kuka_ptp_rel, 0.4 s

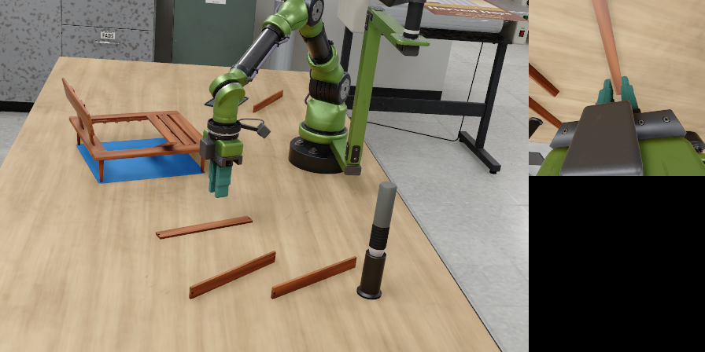R joints -54 38 -3 84 -17 68 9, 303 388 88, 1 0 -100, 40 -92 0, 18. Camera 432 1802 748, -14 -90 -40, -99 11 10

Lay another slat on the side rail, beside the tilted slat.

PTP_REL {A1 0.03, A2 0.38, A3 0.05, A4 -0.07, A5 0.09, A6 -0.37, A7 0.16}
GRIP(36.0)
